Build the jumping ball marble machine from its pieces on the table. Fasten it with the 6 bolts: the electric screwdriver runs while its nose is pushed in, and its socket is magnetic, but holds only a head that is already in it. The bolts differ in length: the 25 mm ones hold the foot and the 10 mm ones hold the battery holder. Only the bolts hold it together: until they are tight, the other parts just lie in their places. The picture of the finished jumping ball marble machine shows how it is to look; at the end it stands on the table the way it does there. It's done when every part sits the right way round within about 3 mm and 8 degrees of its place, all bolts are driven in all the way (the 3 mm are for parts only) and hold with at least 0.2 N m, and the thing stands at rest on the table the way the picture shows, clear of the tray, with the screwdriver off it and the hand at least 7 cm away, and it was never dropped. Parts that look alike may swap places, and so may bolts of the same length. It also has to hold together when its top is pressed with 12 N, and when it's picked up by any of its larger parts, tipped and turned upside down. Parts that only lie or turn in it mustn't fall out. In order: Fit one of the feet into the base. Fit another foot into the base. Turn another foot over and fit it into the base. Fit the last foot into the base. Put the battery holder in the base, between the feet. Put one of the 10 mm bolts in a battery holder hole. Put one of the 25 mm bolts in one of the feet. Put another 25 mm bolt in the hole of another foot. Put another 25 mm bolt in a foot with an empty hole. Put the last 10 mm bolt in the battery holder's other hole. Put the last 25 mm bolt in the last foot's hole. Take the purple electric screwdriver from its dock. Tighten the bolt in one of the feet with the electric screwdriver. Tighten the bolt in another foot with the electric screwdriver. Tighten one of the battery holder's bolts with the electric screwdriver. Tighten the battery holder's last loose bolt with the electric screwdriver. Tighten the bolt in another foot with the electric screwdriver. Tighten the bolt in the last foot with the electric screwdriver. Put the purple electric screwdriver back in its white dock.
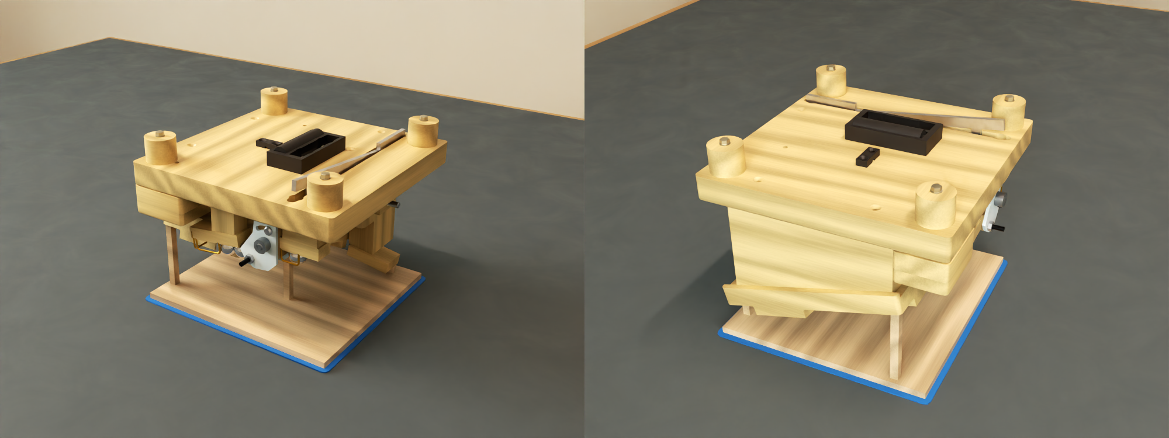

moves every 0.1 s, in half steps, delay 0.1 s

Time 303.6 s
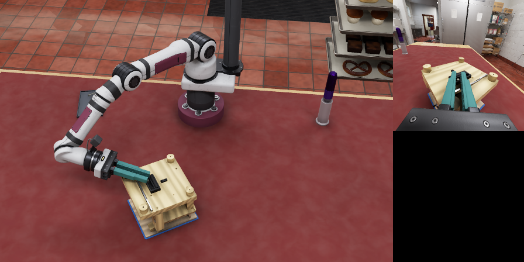C544 R462770479594517472471500404011

hold
hold
hold
hold
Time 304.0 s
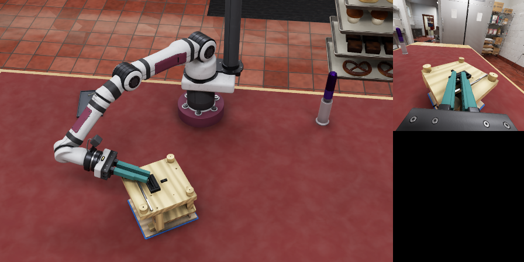C544 R462770479594517472471500404011

hold
hold
hold
hold
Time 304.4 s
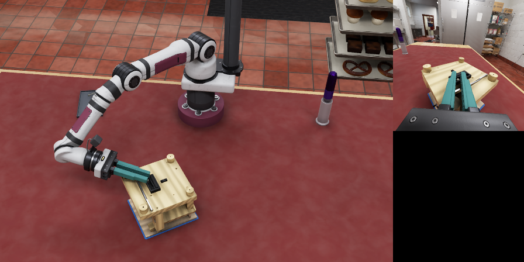C544 R462770479594517472471500404011

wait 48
R501494502
R500484503500500503504
R493472513498498507500
R487462528497494513500
R478466549497490518500
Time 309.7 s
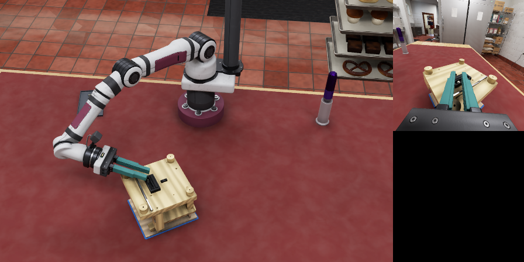C544 R462767480594520472472499404015

R467476570498488523500
R458488585496486527500
R453500595495484529500
R453508597495482532500
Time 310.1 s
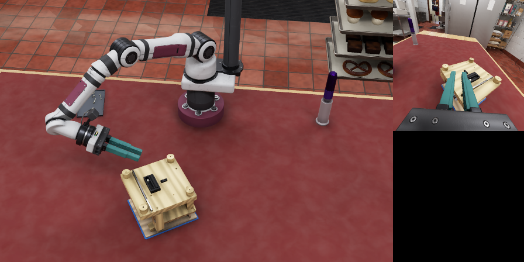C544 R455761495591534478479492403015

R453514597495480532500
R452518596495480532500
R449522596495482535500
R449524596496482537500
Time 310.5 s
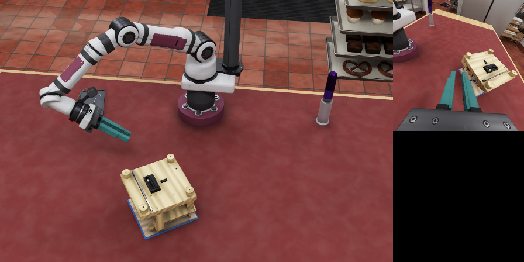C544 R445764516583555486494484401015

R449526593496480537500
R449526593496480537500
R450526594496480537500
R449528593496480537500
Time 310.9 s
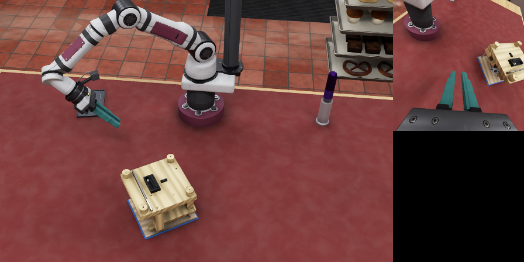C544 R434769536567574492511480403015

R449530593496482537500
R448530591496482537500
R444530589496482537500
R444530589496482537500
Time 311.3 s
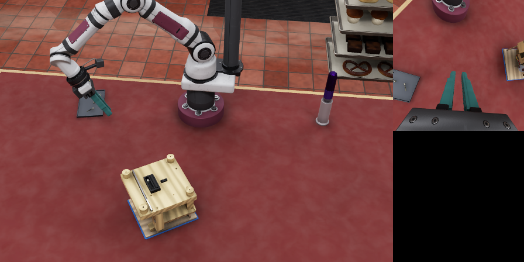C544 R423776557545589496529481406015

R446532590495484535500
R448534588496484534500
R450538587496484534500
R452546580497486531500
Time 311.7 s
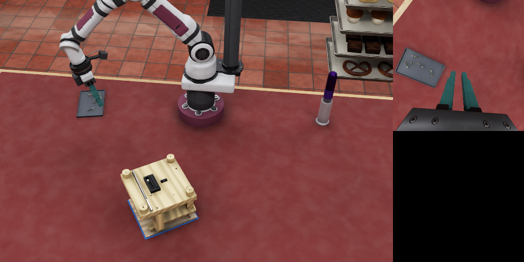C544 R412783576522597496544486411015

R455554572498488530500
R466558556500490526500
R478556533501492520500
R489546514500494513500
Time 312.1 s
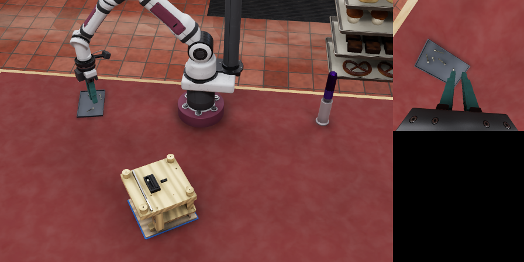C544 R403795591503600494554493416015

R494532505
R498518501
R500508500
hold
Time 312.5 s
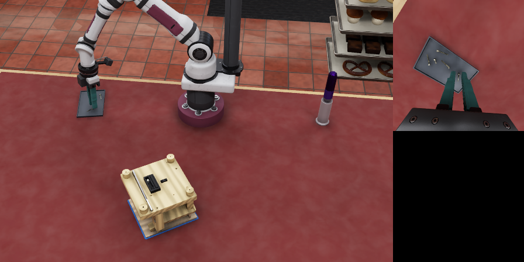C544 R401802593498600493557496418015

hold
hold
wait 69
R500500500500500500497
R500504500498500501507
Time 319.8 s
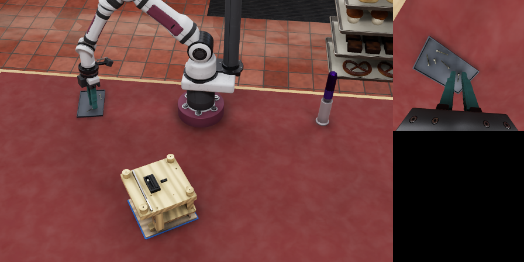C544 R401802593497600494557496418015

R502512499498500501515
R502514499
R500510500
R500506500500500500497
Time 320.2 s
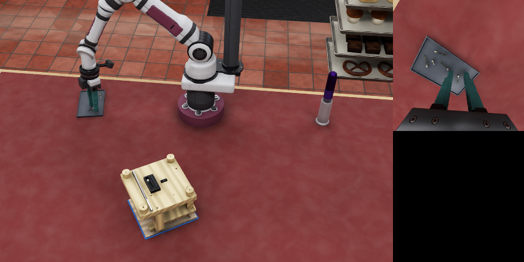C544 R402805593497600493557496418027

hold
hold
R500500500500500500497
hold
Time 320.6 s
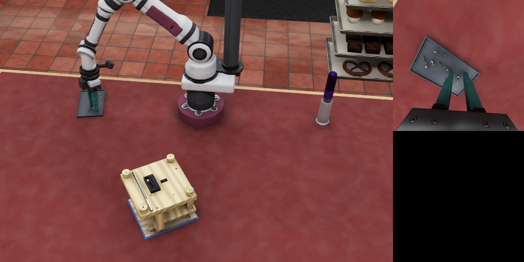C544 R402805593497600493557496418020

R498500501500500500497
hold
R500500500500500500497
hold
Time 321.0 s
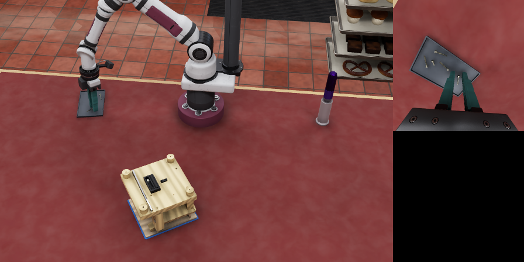C544 R401805593497600493557496418014

R500500500500500500497
hold
R500500500500500500497
hold
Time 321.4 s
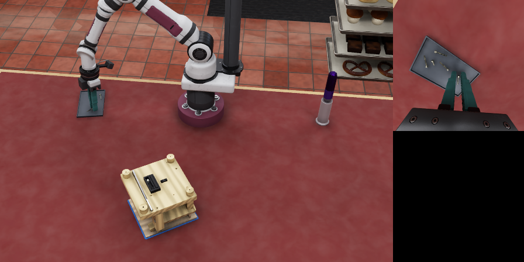C544 R401805593497600493557496418007

R500500500500500500497
hold
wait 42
R500496500
R500486500
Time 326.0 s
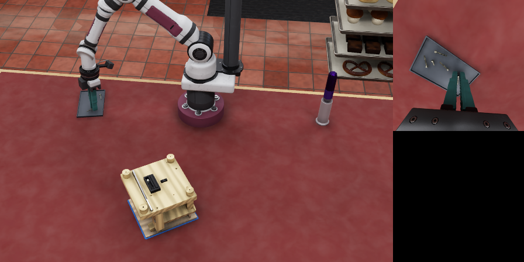C544 R401805593497600493557496418006

R503472497500504497500
R508456488498510488500
R514444473495516481500
R525434451494522474500
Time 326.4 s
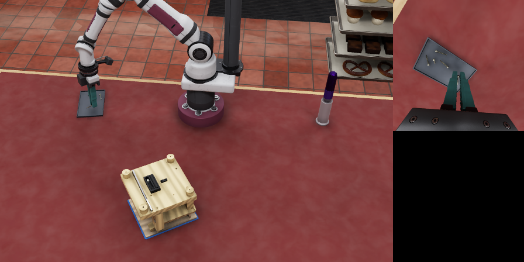C544 R402799592500600493554494416006

R534432434494526467500
R538438423491528464500
R539444415490530462500
R542450409490532459500
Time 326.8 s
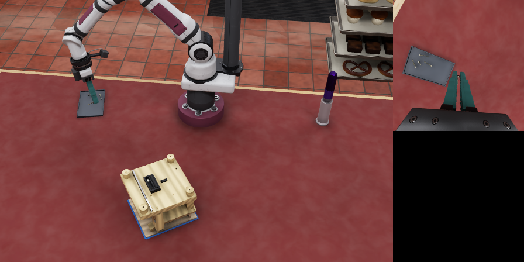C544 R409785579520597486534480408006

R544454408489532458500
R544456405489534458500
R546456401489536455500
R545456399489536455500
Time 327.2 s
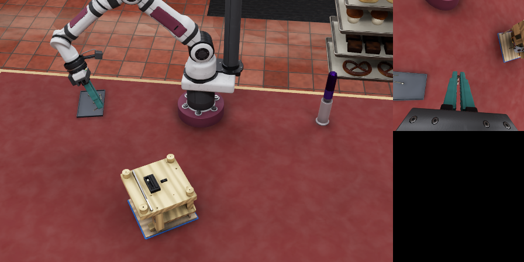C544 R418774559542587473503469405006

R543456401488536456500
R545458399488536456500
R545458397488536456500
R542460396488536456500
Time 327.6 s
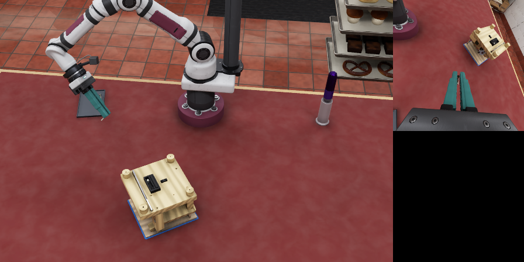C544 R428765537557568454468467411006

R541462398488536456500
R539466399489536458500
R535470400490534459500
R533476398491532461500
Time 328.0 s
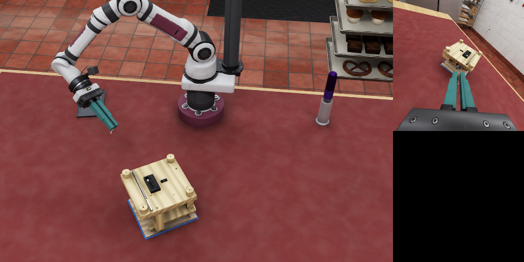C544 R437757515561545434437477426006

R533486398491532464500
R532500402491530466500
R524516419493526469500
R516532446494522477500
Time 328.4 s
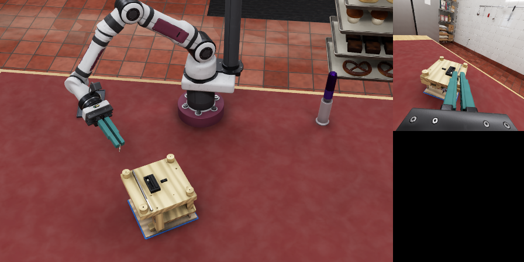C544 R444754493554525419418493443006

R509540472495516484500
R502534490498508491500
R499522498
R500510500500502500500
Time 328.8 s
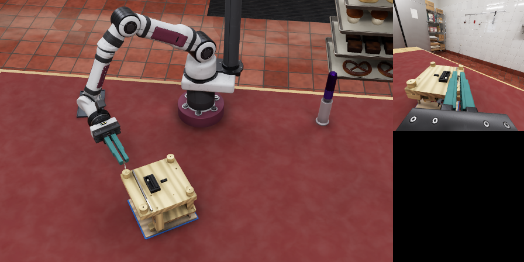C544 R447761485548515413412503452006

R500504500
hold
hold
hold
